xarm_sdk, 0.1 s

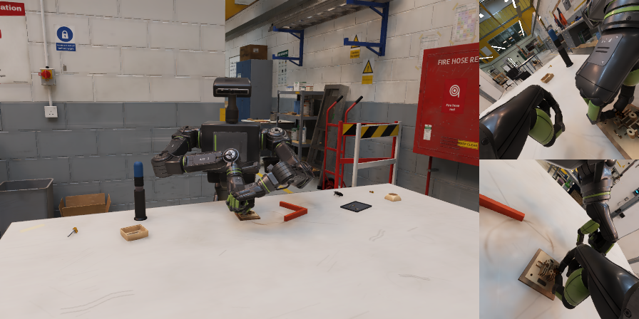R 488 87 16, 9 -3 -100, 93 36 7, 0, tips 18 38 106, 19 57 108, 7 44 66, -10 41 60, -21 41 54. L 589 79 47, -7 -30 -95, -19 94 -28, 0, tips 18 -43 106, 19 -52 107, 6 -45 62, -10 -43 56, -22 -42 51. Base. Camera 1747 189 468, -98 -8 -19, -9 100 1
right.set_servo_cartesian([488.3, 87.4, 16.3, 175.9, 3.2, 110.7])
right.set_gripper_position(0)
right.move_thumb(17.7, 37.7, 106.2)
right.move_index(18.5, 56.6, 107.7)
right.move_middle(6.8, 44.1, 66.3)
right.move_ring(-10.2, 41.4, 59.6)
right.move_little(-21.1, 40.5, 53.9)
left.set_servo_cartesian([589.2, 78.8, 46.9, -163.5, -6.9, -170.5])
left.set_gripper_position(0)
left.move_thumb(17.6, -42.6, 106.0)
left.move_index(19.3, -51.8, 107.1)
left.move_middle(6.3, -44.8, 62.5)
left.move_ring(-10.2, -43.1, 55.9)
left.move_little(-21.7, -41.8, 50.9)
base.move(0.0, 0.0, 0.0)

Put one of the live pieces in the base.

right.set_servo_cartesian([488.9, 87.3, 14.2, 175.7, 2.8, 110.7])
right.move_thumb(17.7, 40.4, 104.9)
right.move_index(19.4, 54.0, 107.0)
right.move_ring(-10.3, 41.5, 59.5)
right.move_little(-21.2, 40.5, 54.2)
left.set_servo_cartesian([589.1, 78.8, 47.0, -163.5, -6.8, -170.5])
left.move_thumb(21.6, -65.2, 87.9)
left.move_index(24.2, -30.9, 90.0)
left.move_middle(6.3, -44.8, 62.4)
left.move_ring(-10.3, -43.4, 55.7)
left.move_little(-21.2, -41.0, 51.2)
base.move(-0.2, 0.0, 0.0)
